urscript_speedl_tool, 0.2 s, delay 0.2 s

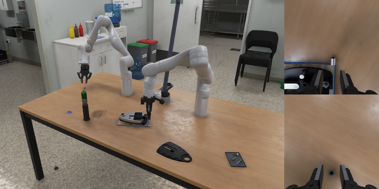R -520 769 1981, -2 82 -57, -100 0 4, 28. L 46 757 1339, 0 100 0, -7 0 -100, 28. Camera 844, 0 42 91, 100 0 0

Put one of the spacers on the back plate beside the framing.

speedl(in_tool([0.000, 0.000, 0.000, 0.00, 0.00, 0.00]), a=5) # right
rq_move(171) # right
speedl(in_tool([0.023, 0.007, 0.036, -0.02, -0.57, 0.00]), a=5) # left
rq_move(170) # left
